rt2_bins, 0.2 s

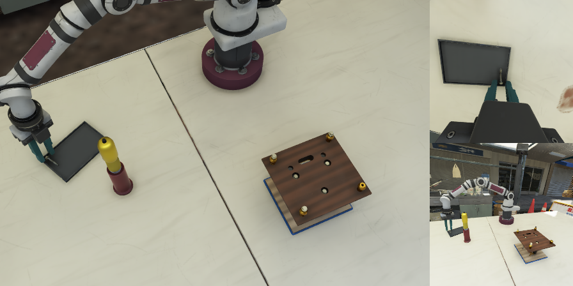R 69 -546 31, 4 -8 -100, 43 -90 9, 19. Camera 719 -395 1005, -45 21 -87, 43 90 0

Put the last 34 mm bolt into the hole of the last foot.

0 128 128 125 128 128 128 196
